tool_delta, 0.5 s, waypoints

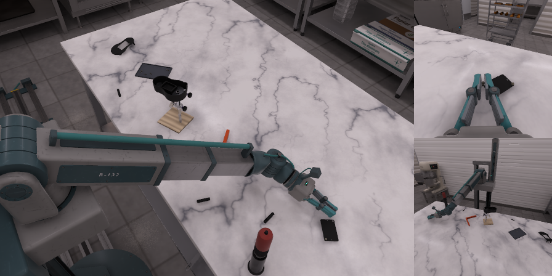R 378 928 499, 77 32 -55, -55 -11 -83, 6. Base. Camera 972, 0 76 65, 100 0 0

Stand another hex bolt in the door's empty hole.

R495506516498501498494 B500500500
